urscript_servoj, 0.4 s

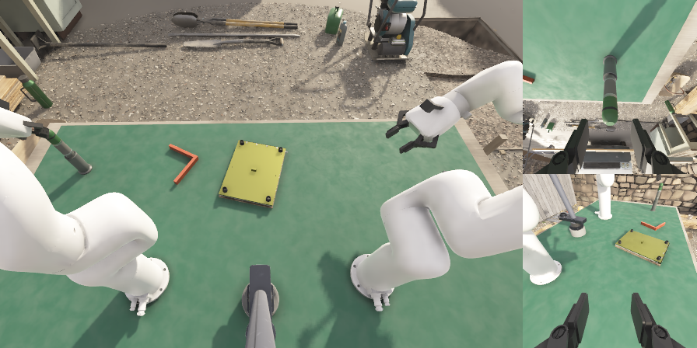R joints -87 28 59 110 16 100 -136, 400 -420 220, -31 80 -51, 93 36 0, 55. L joints -39 -11 -9 132 26 42 118, 417 651 251, 46 3 -89, -5 100 0, 55. Camera -90 -1 795, 55 -1 -84, -2 -100 0
servoj([-1.5213, 0.4818, 1.0336, 1.9171, 0.2827, 1.7436, -2.3788]) # right
rq_move(97) # right
servoj([-0.6743, -0.1975, -0.1595, 2.3106, 0.4521, 0.7312, 2.0627]) # left
rq_move(98) # left

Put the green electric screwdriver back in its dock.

servoj([-0.6757, -0.1992, -0.1590, 2.3058, 0.4471, 0.7399, 2.0681]) # left
